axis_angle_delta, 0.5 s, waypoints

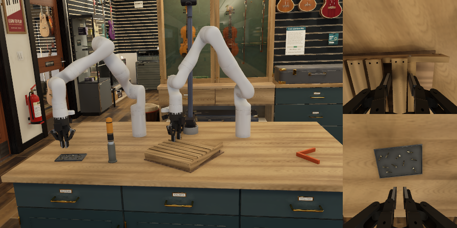R 521 -612 105, 0 1 -100, 0 100 1, 14. L 316 -55 76, -2 -3 -100, -84 54 0, 39. Camera 2002 176 633, -96 -14 -24, -14 99 -4

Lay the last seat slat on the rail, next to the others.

right position: 0.0 0.0 0.1
left position: -0.6 -0.3 0.2; rotation: -0.51 -0.81 0.28 4.9; gripper: 3.9
